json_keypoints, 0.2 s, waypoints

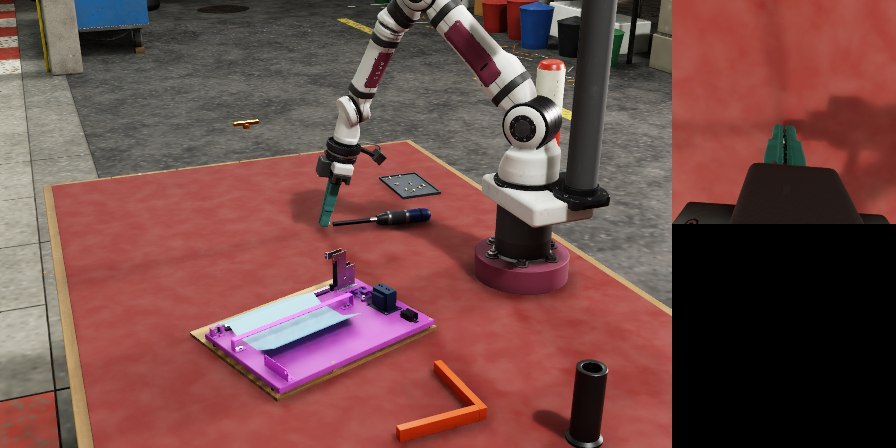R 269 -325 788, 23 -12 -97, -13 -99 9, 2. Camera 795 1218 1456, -31 -87 -38, -94 34 -2
{"arm": {"points": [242.2, -310.9, 903.7, 270.7, -314.0, 786.7, 268.0, -335.6, 788.6]}}

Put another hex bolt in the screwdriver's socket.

{"arm": {"points": [240.2, -310.3, 903.1, 268.6, -314.4, 786.2, 266.1, -334.1, 788.0]}}
